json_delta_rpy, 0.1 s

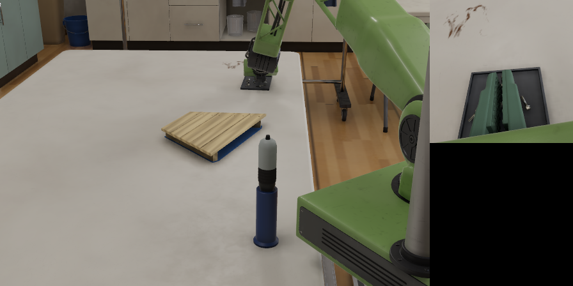R 1130 -377 771, 74 -45 -50, -52 -86 0, 6. Base. Camera -514 810 1381, 78 -48 -39, -53 -85 -2

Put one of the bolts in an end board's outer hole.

{"arm": {"position": {"x": -0.1, "y": 0.1, "z": 1.7}, "grip": 0.00}}
